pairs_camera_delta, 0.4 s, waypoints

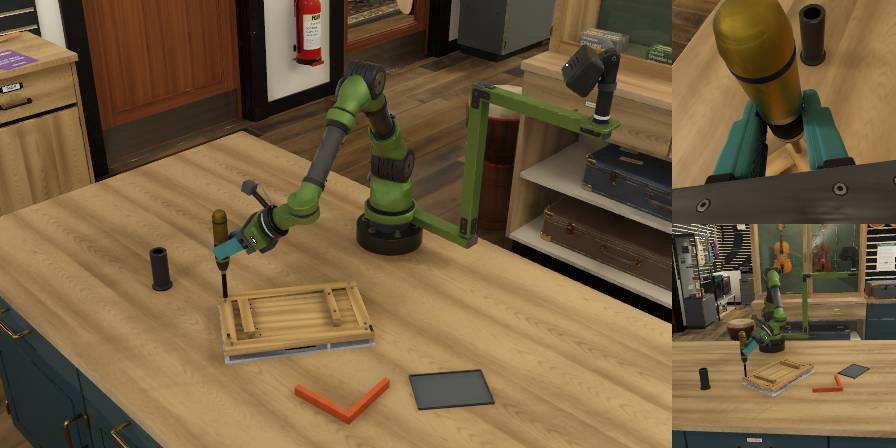R -238 50 1684, -79 38 47, 26 -49 83, 31. Camera 1051, 0 -87 -50

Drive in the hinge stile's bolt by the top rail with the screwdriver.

position x=+0 y=+4 z=+2 rotation rx=-0.4 ry=-0.1 rz=-0.1 grip=-31
